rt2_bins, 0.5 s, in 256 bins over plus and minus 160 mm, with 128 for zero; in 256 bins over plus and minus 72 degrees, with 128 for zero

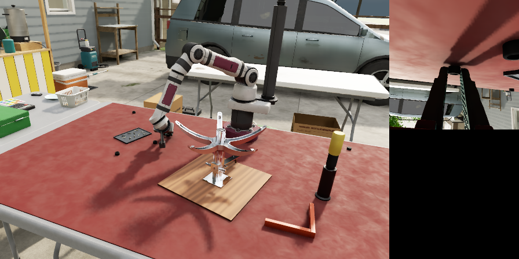R 159 -307 18, -77 -22 -60, 28 -96 0, 18. Camera 1217 218 557, -86 -32 -40, -36 93 3

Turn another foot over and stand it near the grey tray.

0 128 128 127 128 128 128 151
